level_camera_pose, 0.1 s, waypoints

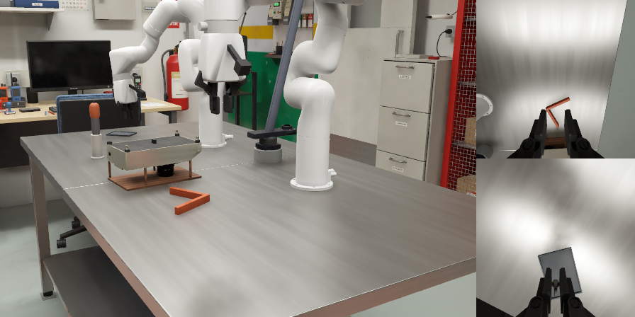R -487 344 2268, 13 99 -7, -48 0 -88, 11. L -37 148 1153, 0 100 0, -87 0 -50, 25. Camera 439, 0 23 97, 100 0 0
R378586817513599493452500412011 L491537538500600500413500450025

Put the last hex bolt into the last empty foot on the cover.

R379566814520597488452500412007 L491537538500600501413500450025
